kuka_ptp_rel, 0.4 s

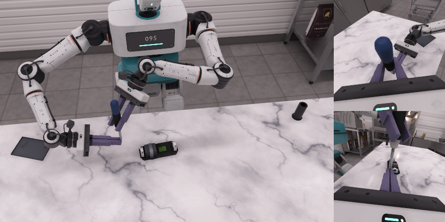R joints 57 64 -79 83 -20 66 -106, 452 -184 834, 1 96 -27, 100 -1 0, 2. L joints 81 5 -75 104 52 -74 47, 461 -183 953, 46 -55 -70, -77 -64 0, 30. Torso joints 273. Base. Camera 1164 -101 1821, -65 11 -76, 16 99 0

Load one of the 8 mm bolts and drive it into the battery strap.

R: PTP_REL {A1 -0.28, A2 -0.08, A3 0.15, A4 -0.17, A5 0.36, A6 0.12, A7 -0.37}
R: GRIP(0.4)
L: PTP_REL {A1 -0.32, A2 -0.25, A3 -0.32, A4 -0.26, A5 -0.47, A6 0.25, A7 0.08}
L: GRIP(0.0)
